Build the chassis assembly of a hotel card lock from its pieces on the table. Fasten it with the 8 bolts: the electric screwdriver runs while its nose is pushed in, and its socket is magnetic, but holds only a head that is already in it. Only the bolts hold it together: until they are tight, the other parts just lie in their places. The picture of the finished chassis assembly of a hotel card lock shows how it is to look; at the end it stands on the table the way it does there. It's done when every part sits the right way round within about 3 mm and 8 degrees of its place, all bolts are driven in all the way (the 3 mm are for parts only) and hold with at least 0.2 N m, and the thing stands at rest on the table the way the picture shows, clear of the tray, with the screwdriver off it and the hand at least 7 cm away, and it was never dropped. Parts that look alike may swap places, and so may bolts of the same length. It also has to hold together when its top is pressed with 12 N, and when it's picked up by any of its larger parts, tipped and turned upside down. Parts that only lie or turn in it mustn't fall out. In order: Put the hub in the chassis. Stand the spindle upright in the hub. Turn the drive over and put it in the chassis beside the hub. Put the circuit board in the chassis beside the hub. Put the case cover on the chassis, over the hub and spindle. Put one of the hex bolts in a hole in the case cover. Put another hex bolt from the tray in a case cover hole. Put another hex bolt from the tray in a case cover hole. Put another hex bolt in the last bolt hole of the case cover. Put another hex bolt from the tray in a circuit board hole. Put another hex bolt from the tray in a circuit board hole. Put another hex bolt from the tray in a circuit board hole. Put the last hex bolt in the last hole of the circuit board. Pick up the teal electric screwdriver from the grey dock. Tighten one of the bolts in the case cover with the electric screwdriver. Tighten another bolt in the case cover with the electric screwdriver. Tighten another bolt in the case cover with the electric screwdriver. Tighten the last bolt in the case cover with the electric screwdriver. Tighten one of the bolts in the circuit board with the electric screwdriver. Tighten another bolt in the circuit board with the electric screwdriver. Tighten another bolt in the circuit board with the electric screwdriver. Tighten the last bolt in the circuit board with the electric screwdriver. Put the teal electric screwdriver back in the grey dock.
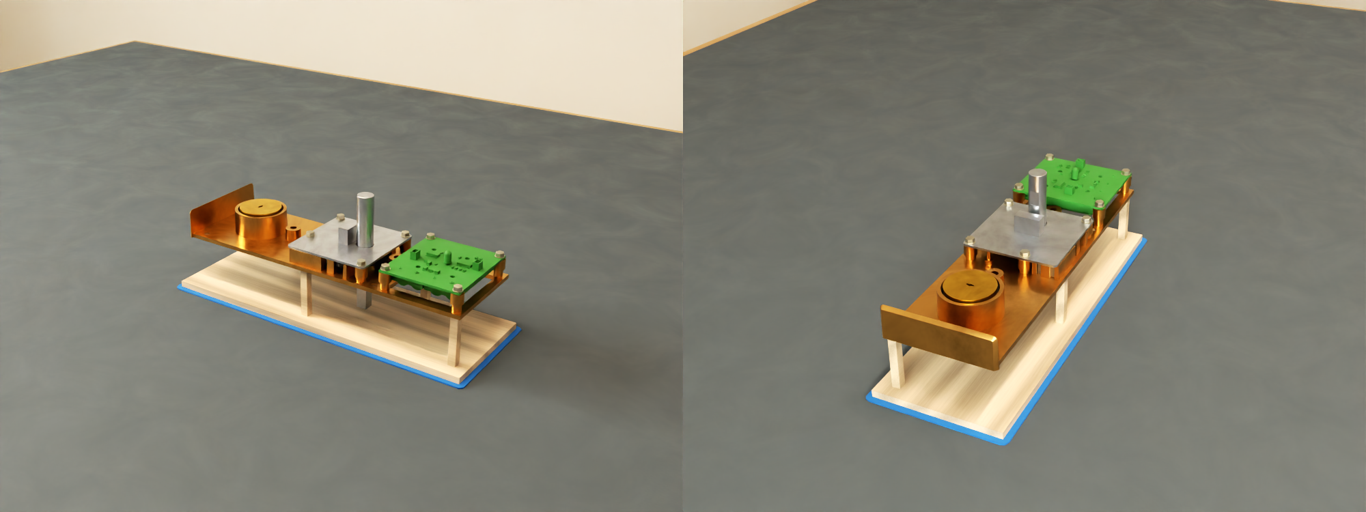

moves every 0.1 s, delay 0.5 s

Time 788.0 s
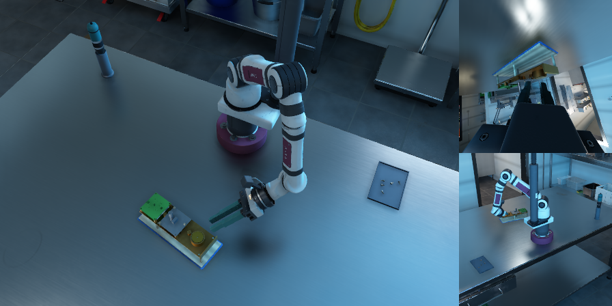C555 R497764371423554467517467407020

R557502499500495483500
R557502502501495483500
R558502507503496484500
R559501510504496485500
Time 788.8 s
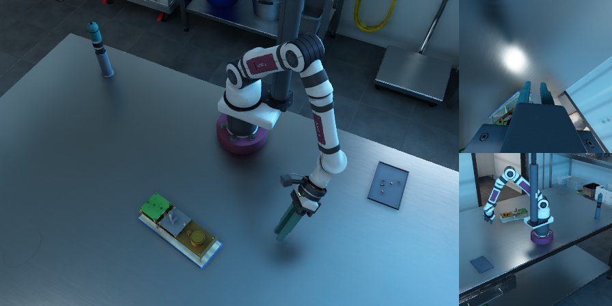C555 R543765368459579455511456411020

R555501528509498488500
R552502531510498489500
R550502534511498491500
R550502537512499492500
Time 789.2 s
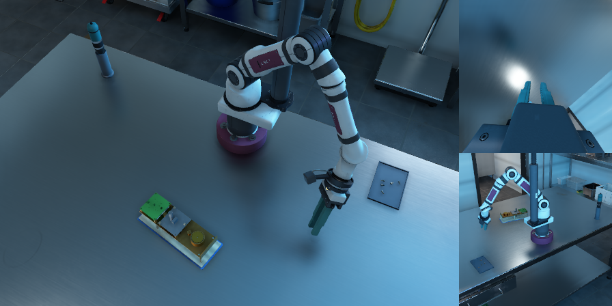C555 R567765375477589460507460408020

R550502540512499493500
R548503541512499494500
R542505542512499495500
R536507541512499496500
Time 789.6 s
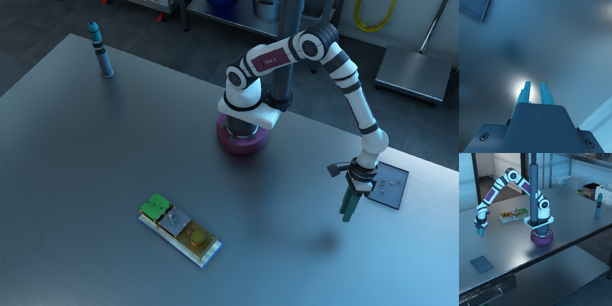C555 R588766387490595471504472404020

R529513537510499497500
R522518530508500498500
R515520520505500499500
R509518511504500499500
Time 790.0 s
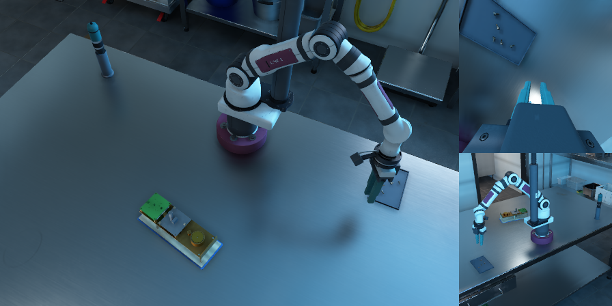C555 R606766402497599485504485401020

R504515506
R501510502
R500506500
R500502500500500500500
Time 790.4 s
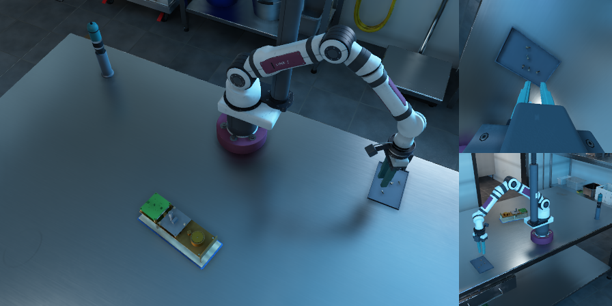C555 R616771416499600496504496400020

hold
hold
hold
hold
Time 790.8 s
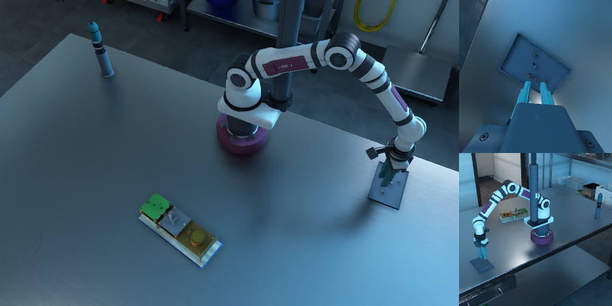C555 R618777418500600499504499400020

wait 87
R500500500500500500491
R500503500
R500505500
R500506499
R500506499500501500500
R500506500
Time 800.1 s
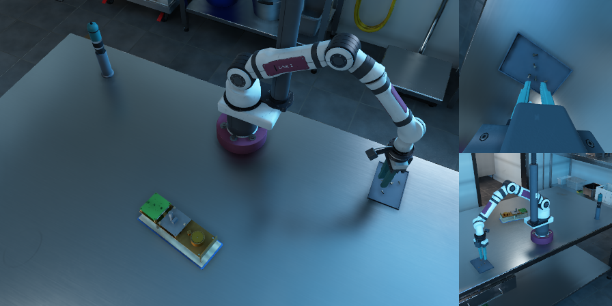C555 R618777418500600499504499400018

R499506501
R499506501
R500506500
R501506500
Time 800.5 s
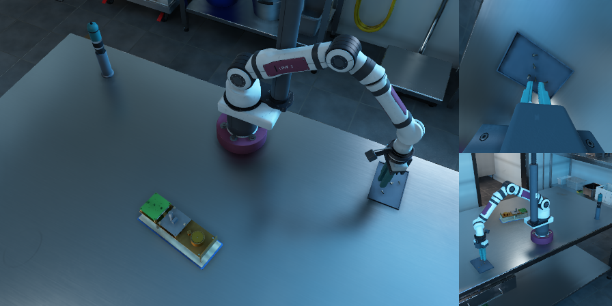C555 R618780418500600499503499400011

R500505500
R500503500
hold
R500501500500500500489
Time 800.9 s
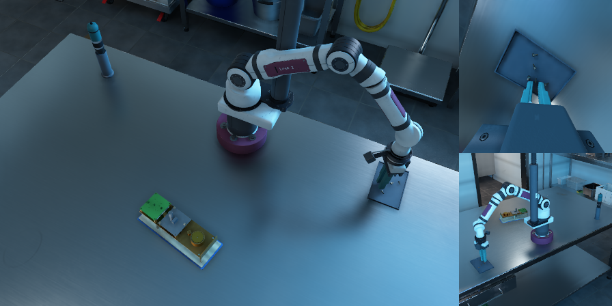C555 R618782418500600499503499400011

hold
hold
hold
hold
hold
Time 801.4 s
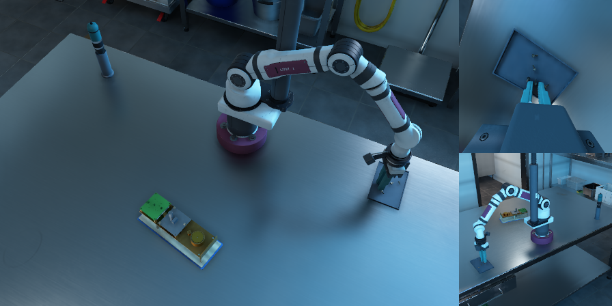C555 R618783418500600499503499400011

hold
hold
hold
hold
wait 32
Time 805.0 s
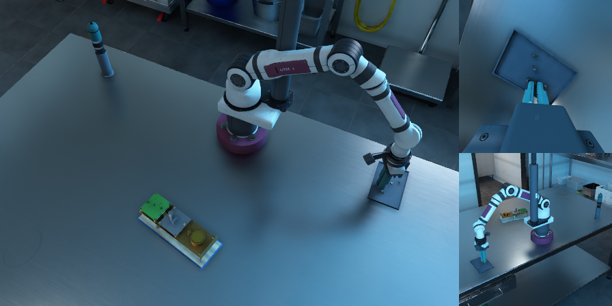C555 R618783418500600499503499400006

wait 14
R500500500
R500498500
R499495499500501500500
R497491496501503500500
R493489488503508499500
R488489479505514499500
R480490470507520499500
R474491462509525499500
R469493459510528498500
R466496459511529498500
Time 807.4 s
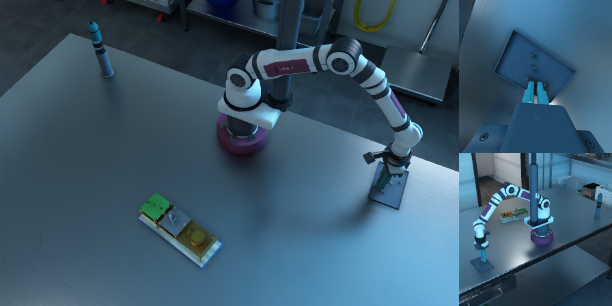C555 R617780416501600501498501400006

R464496461511528498500
R462496463511528498500
R460495465511529498500
R458495467511529498500
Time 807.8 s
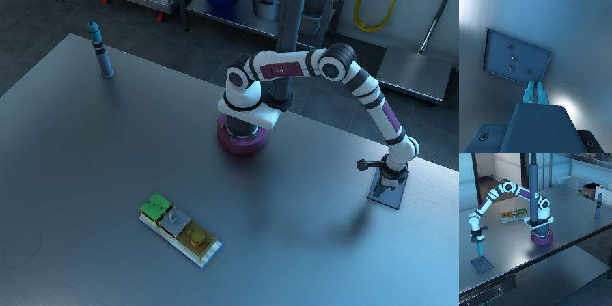C555 R607776401505599513465514407006

R457494469512528498500
R457494471512527498500
R457495473512527498500
R455495474512527498500
